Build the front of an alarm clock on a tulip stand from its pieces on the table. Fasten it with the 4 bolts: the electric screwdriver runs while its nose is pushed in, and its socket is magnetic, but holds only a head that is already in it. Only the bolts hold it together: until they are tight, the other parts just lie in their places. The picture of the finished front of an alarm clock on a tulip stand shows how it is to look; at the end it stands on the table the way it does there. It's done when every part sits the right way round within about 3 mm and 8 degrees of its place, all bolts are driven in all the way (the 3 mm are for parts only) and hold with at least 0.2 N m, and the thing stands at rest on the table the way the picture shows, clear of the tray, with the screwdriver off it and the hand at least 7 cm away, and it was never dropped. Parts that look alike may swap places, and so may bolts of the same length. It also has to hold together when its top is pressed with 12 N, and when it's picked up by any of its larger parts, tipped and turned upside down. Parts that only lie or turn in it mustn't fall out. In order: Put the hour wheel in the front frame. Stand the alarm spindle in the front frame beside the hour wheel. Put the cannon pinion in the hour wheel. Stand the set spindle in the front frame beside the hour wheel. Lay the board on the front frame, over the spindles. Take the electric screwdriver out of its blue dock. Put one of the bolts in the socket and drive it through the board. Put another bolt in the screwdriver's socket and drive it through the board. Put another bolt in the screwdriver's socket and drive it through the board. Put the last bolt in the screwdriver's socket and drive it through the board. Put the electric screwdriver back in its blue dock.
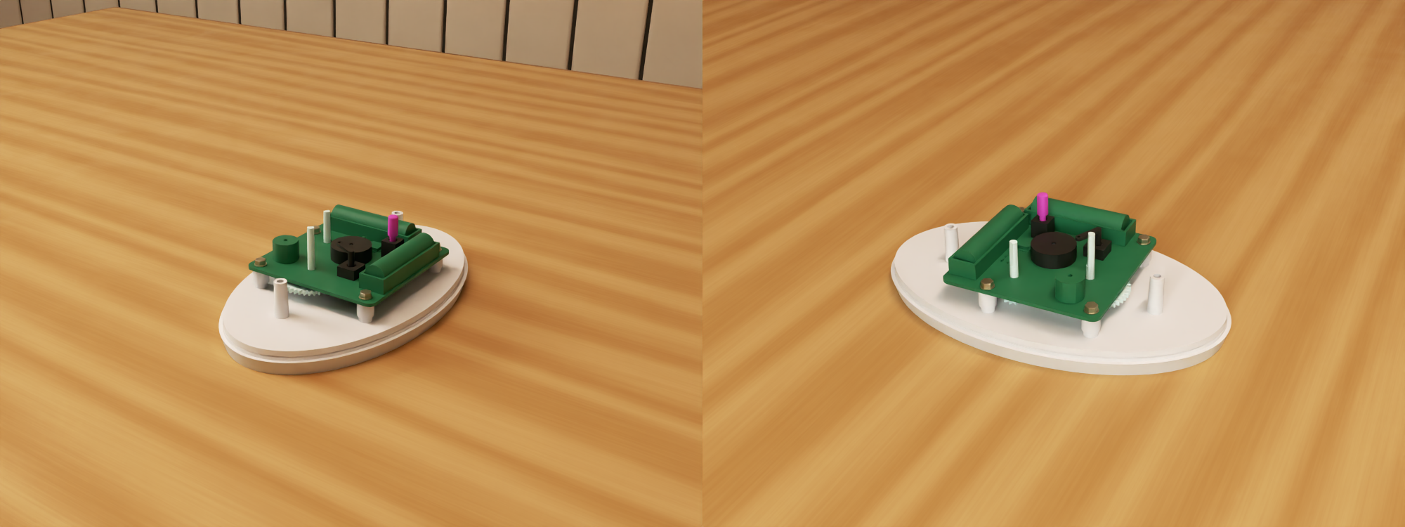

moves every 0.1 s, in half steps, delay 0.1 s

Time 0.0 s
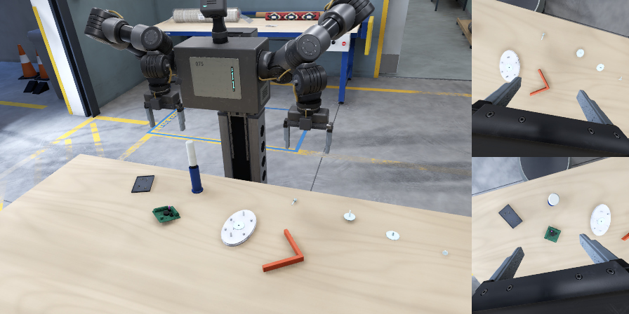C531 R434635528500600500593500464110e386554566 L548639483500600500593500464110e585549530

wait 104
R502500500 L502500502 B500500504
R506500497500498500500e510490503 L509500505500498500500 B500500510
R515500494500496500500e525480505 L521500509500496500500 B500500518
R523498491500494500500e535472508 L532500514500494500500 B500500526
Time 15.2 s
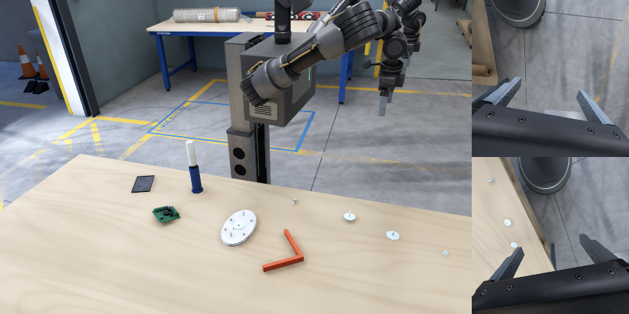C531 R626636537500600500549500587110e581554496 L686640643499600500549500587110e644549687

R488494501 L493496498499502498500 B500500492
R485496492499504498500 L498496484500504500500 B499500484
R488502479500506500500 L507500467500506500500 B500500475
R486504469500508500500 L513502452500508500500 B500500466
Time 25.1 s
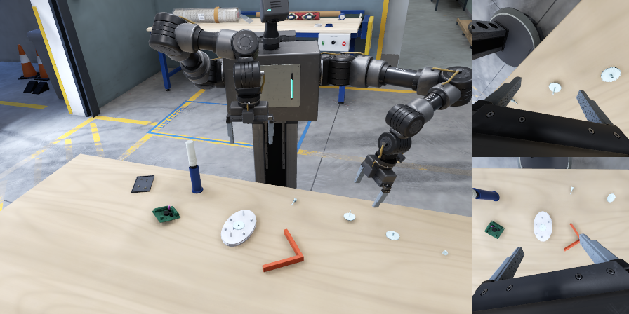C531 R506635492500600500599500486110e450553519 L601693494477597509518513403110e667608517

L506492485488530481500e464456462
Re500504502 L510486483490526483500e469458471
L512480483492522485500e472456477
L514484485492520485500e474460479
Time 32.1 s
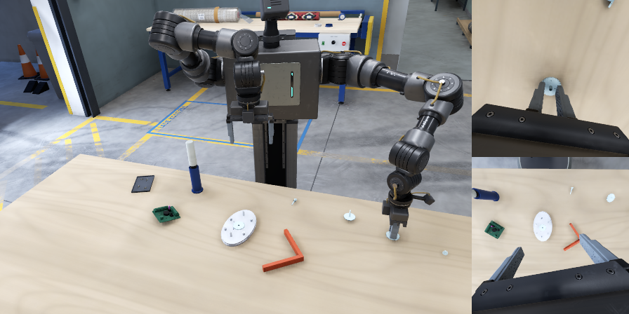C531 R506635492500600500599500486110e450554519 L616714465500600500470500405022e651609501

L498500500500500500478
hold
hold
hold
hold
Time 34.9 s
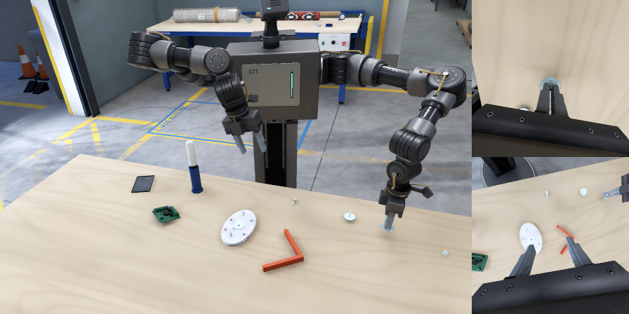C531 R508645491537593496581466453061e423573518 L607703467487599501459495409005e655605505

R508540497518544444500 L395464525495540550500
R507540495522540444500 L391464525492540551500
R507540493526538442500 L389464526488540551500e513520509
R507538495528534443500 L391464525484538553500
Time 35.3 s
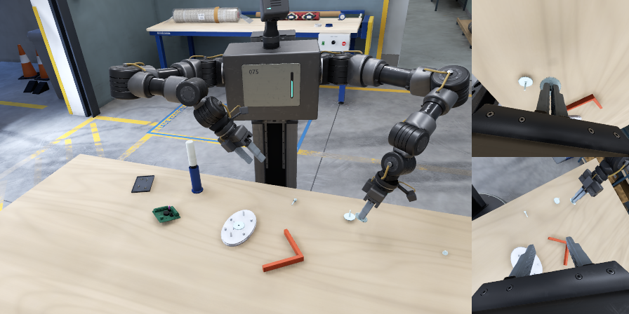C531 R510653490568573492546449427061e404599523 L585696472456589505440475424005e658607507

R505536494532530443500 L391462525482536554500
R503536494534526443500 L393460523478532554500
R503536494536522442500 L395460523476530554500e496538498
R502538496538518442500 L395458525474526554500
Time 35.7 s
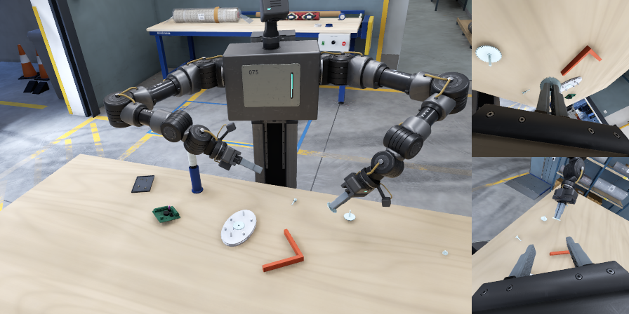C531 R511660489587548490514456411061e397618530 L566689476431572509437447443005e659613508

R500534496538514444500 L395458525472524553500
R498530496536510448500 L395458525468520555500
R498526496529508455500 L397458523466518557500
R500518498519504470500 L399458523466514557500e459568486
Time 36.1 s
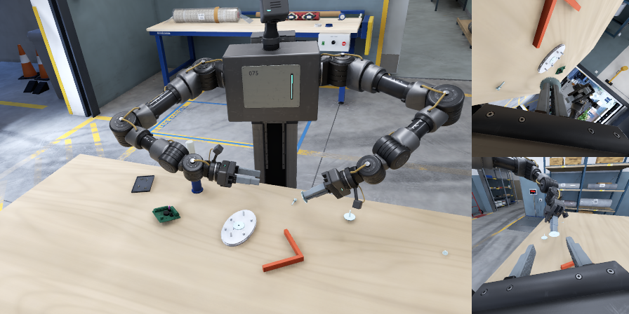C531 R511667488599511488490484402061e396644539 L541679482409540512458414470005e654626505

R500510498512502483500 L403460524466510553500
R502504500505500492500 L413466521469506547500
L430472517476504540500
L453480509483502528500
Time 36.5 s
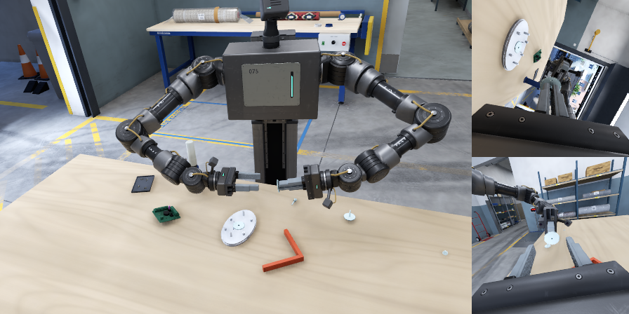C531 R511669488599501487487492401061e397648541 L523671486401510513489401493005e644639502

L473488505490500517500
hold
L496498502
hold
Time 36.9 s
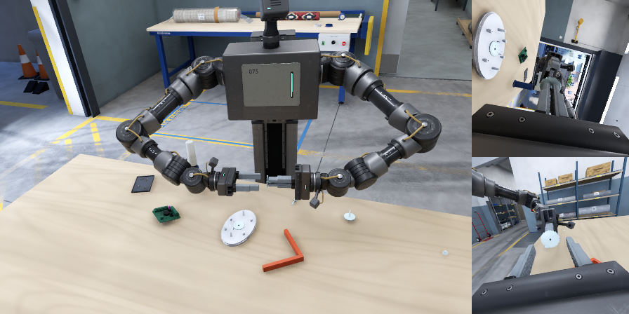C531 R511669488599501487487492401061e397648541 L518669487401500513500400500005e641642502

hold
hold
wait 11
R500500500500500500490
R506500499
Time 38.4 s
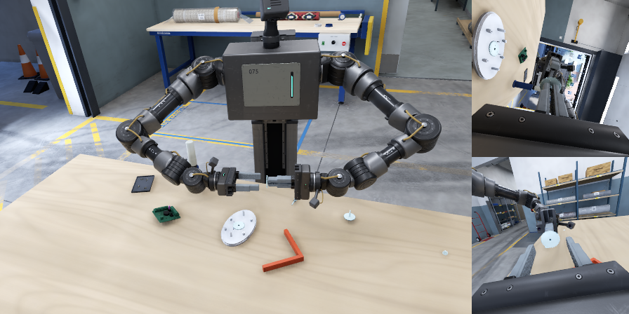C531 R511669488599501487487492401061e397648541 L518669487401500513500400499005e641642502

R512498499
R518498498
R520498498
R518498498
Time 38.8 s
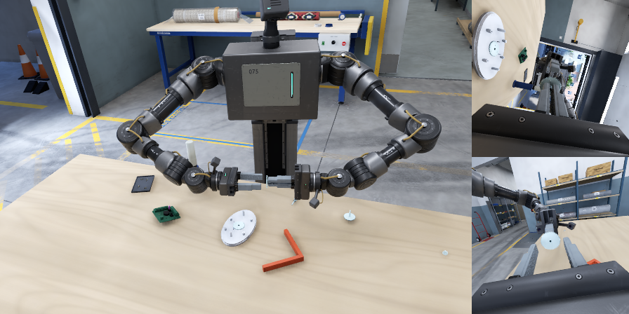C531 R514669487599501487487492401051e399648539 L518669487401500513500400499005e641642502

R516498498502500498500
R512500497
R508500499500500500500
R504500500
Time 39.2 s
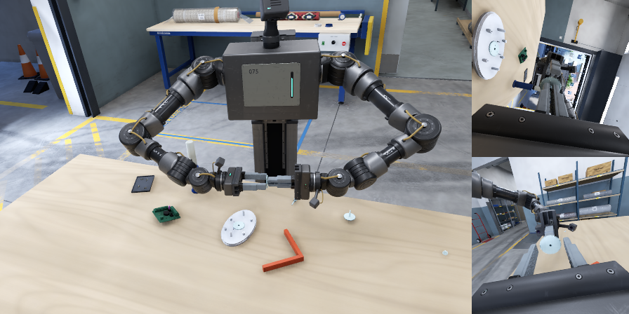C531 R517669487599500487487493401051e401649538 L518669487401500513500400499005e641642502

R504500500
R502500500
R500500500500500500460
R500500500500500500460
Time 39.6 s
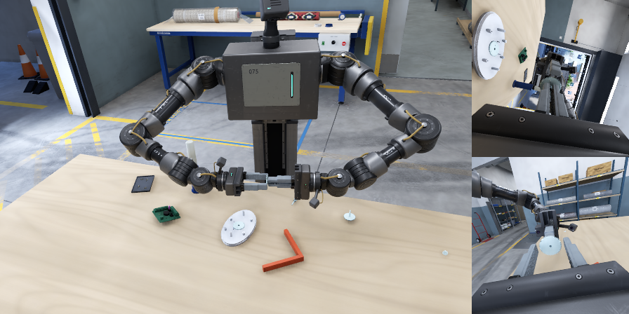C531 R517669487599500487487493401051e401649537 L518669487401500513500400499005e641642502

R500500500500500500460
R500500500500500500460
R500500500500500500490
R500500500500500500490
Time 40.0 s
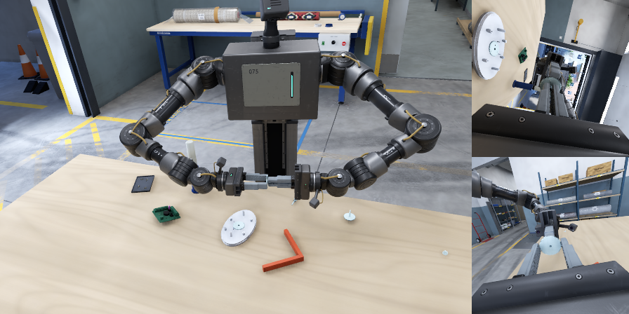C531 R517669487599500487487493401041e401649537 L518669487401500513500400499005e641642502

R500500500500500500490
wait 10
L500500500500500500516
hold
hold
hold
hold
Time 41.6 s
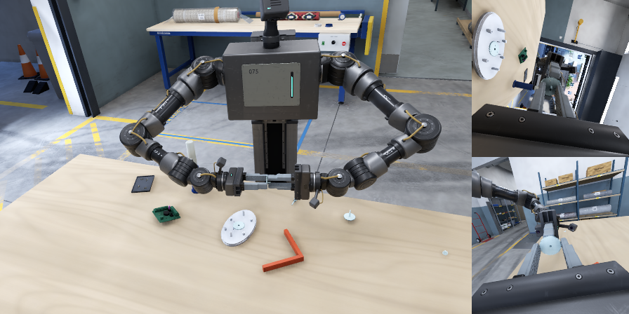C531 R517669487599500487487493401041e401649537 L518669487401500513500400499021e641642502

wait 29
R498500502500500502500 L504498500
R488504501501500508500 L516500498498500500500
R478512500502500516500 L532500497496500498500
R474524499503500528500 L547502497491500491500
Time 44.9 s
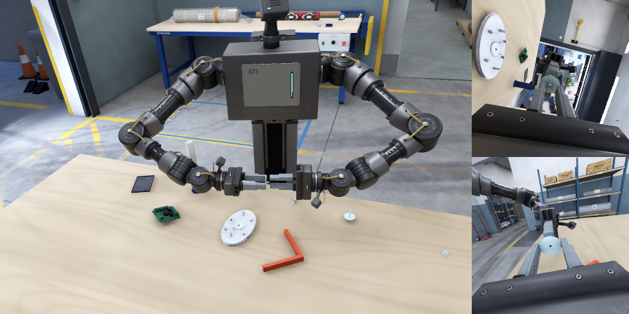C531 R515670487599506487488493401041e399647538 L521669487401501513499400500021e644641503

R472536499505500543500 L555504498484502484500
R472544497506500555500 L556510500473504473500
R470550495507498563500 L556516502464506464500e534414502
R468552495507498565500 L558516502457510455500
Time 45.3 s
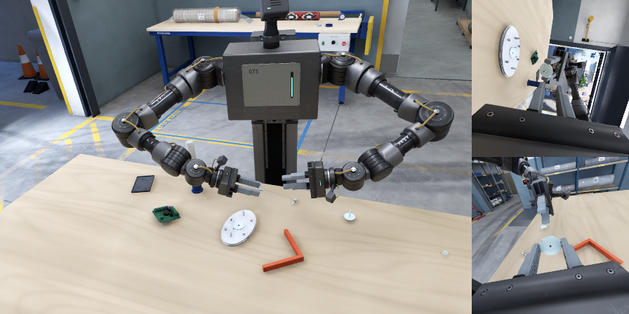C531 R509679486591541488490493401041e398634533 L532671486403521513482403519021e652629505

R467550492507500565500 L560516504455514453500
R462550494507500567500 L562516505455518451500
R462548494509498567500 L564516505457522449500
R462548494509498567500 L566516503459526449500
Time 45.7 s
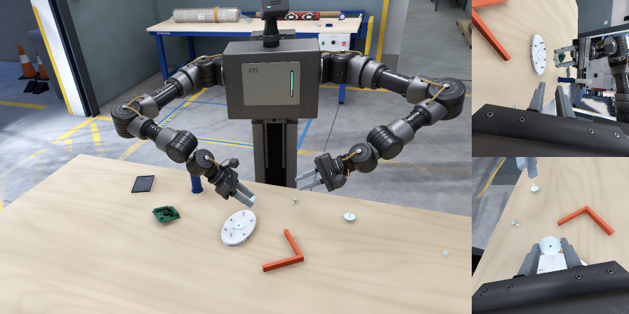C531 R502690485563577492494495400041e406619522 L545675487418555511457425550021e655611505

R460546494509500567500 L566516503461528450500
R460542496507500567500 L566516503463532448500
R462540498507498563500e611454441 L566514503468534446500e462420482
R468540497506498553500 L566510503472536447500
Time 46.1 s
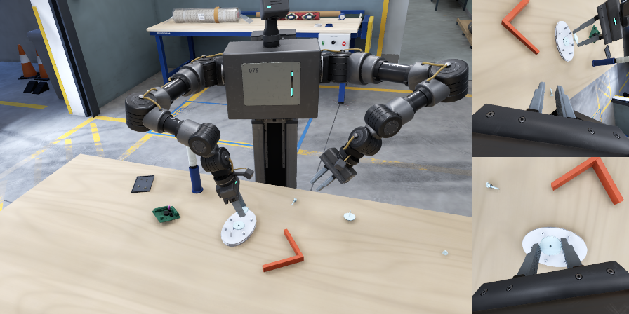C531 R493699484522597497496498400041e425609509 L559678488445583508450459576021e652596503

R476540497505500543500 L568510503473538447500
R486536499503500526500 L566508503477540447500
R494532501502500514500 L564508503481540448500
R498522502501500506500 L556506502487536454500
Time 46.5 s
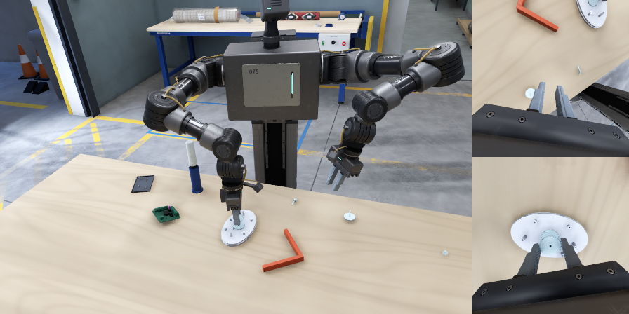C531 R489706483501600500497500400041e438609504 L573680488479598503464490593021e641583499

R500512502 L546504501492530461500
L532504501495518473500e462490484
R502502500 L516502502498510486500
L508502503
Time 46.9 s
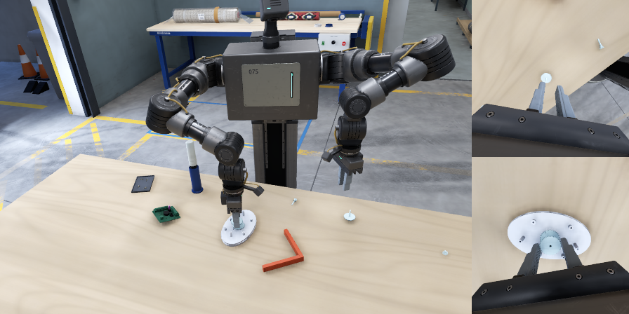C531 R489708483500600500497500400041e439610503 L580680488499600500478500597021e633580496

L502500502500502498500
hold
hold
hold
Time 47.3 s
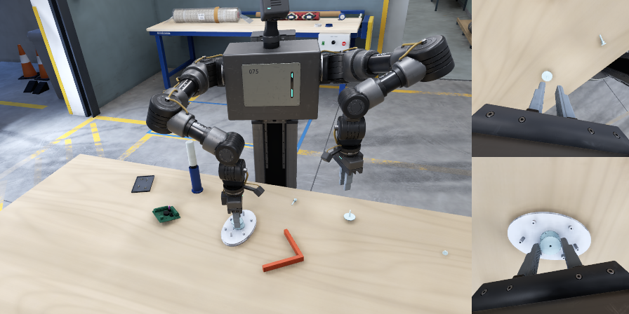C531 R489708483500600500497500400041e440610503 L580680489500600500479500598021e632580496

hold
hold
L500500500
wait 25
R502504500
R506506501500498500500
R506508501
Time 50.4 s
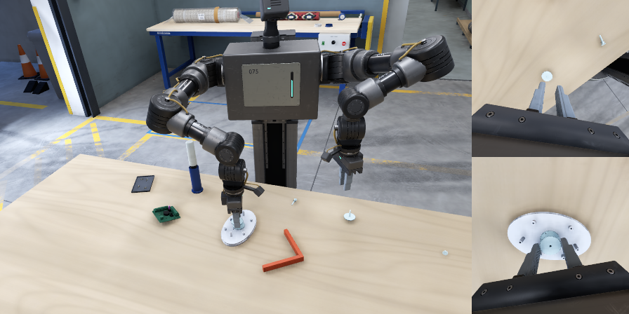C531 R490708483500600500497500400041e440611503 L580680489500600500479500598021e632580496

R504506500
R502504500
R502504500
R500504500
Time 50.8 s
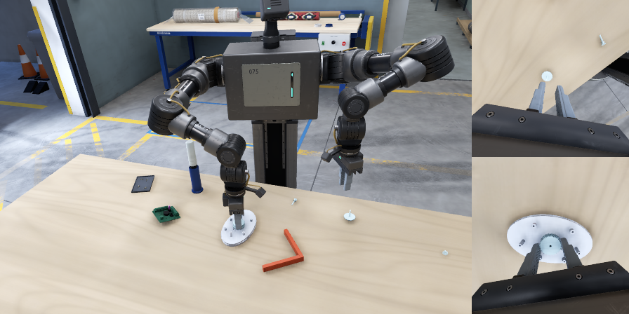C531 R491710483500600500498500400041e441611503 L580680489500600500479500598021e632580496

R496504502
hold
R498504498
R500502498
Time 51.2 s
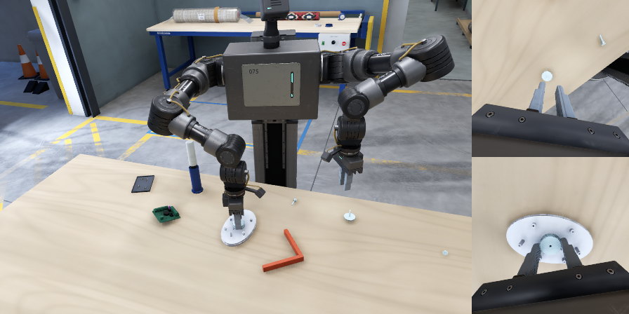C531 R490710483500600500498500400041e441612503 L580680489500600500478500598021e632580496

R502500502
R500498504
R498498502
R496500498
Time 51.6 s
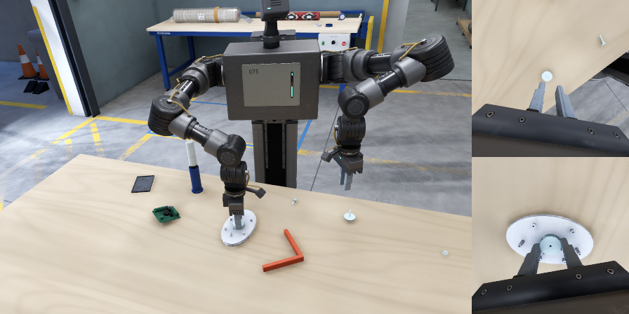C531 R490710483500600500498500400041e440612503 L580680489500600500479500598021e632580496

R500500500
hold
R502502500
hold
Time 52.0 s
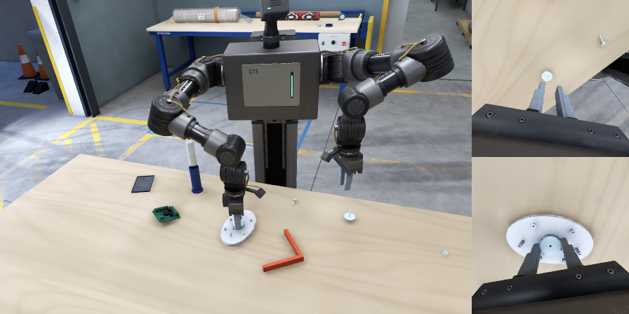C531 R490710483500600500498500400041e441612503 L580680489500600500478500598021e632580496

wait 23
R500502502
hold
R498504500
R498504500
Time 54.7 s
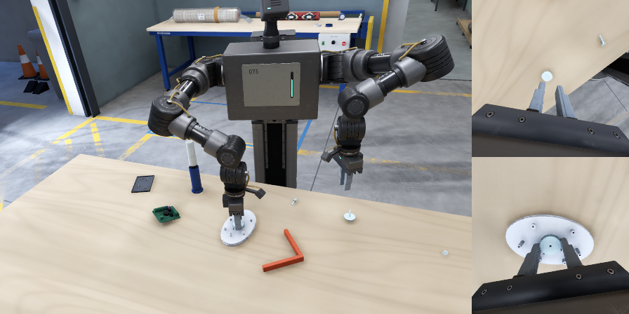C531 R490711483500600500498500400041e441612503 L580680489500600500479500598021e632580496

R500504500
R500504500
R500504500
hold
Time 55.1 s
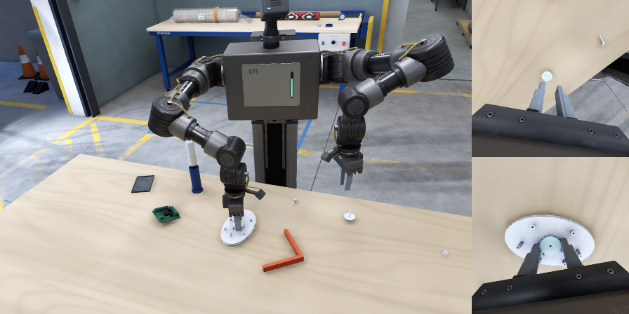C531 R490712483500600500498500400041e441613503 L580680489500600500478500598021e632580496

R500502500
hold
hold
R500504502
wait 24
R500502502500498500514
R500502502500498500507
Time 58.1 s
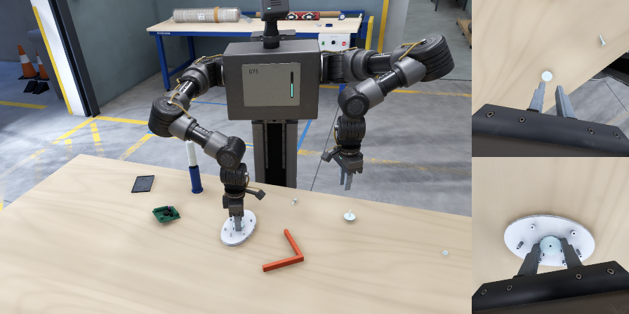C531 R490712483500600500498500400041e441613503 L580680489500600500479500598021e632580496

hold
R500502500
hold
hold
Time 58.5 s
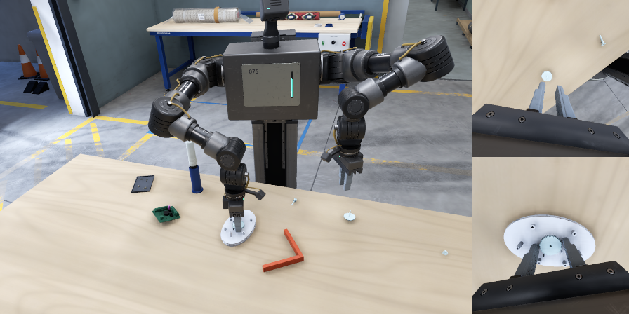C531 R490712483500600500498500400048e441613503 L580680489500600500479500598021e632580496

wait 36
R500498500 L498500502500498498539
R500486500 L481510510507490493500
R498470500 L460522520518478486500
R492456503 L440534532526468479500
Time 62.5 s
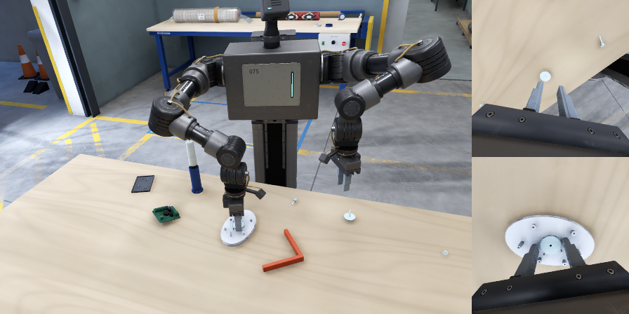C531 R490709483500600500498500400048e440611503 L577682491505600506471496596042e625581492

R485450506 L427540539529462473500
R474448515 L419544544530458467500
R459450526 L417544543530456463500
R446452536 L415544545529458459500
